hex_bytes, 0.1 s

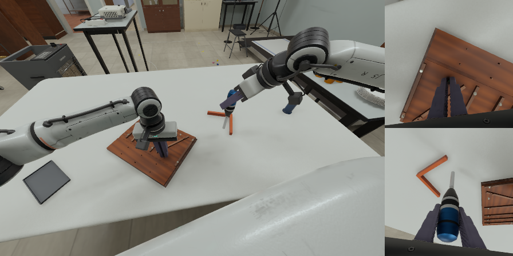R 135 314 386, -34 84 42, -78 0 -63, 37. L -114 463 252, 0 100 0, -100 0 -5, 6. Base. Head -20 50. Camera 495, 0 77 64, 100 0 0

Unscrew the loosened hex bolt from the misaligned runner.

800800800800800800C918008008007FF801559FFF800800800800800
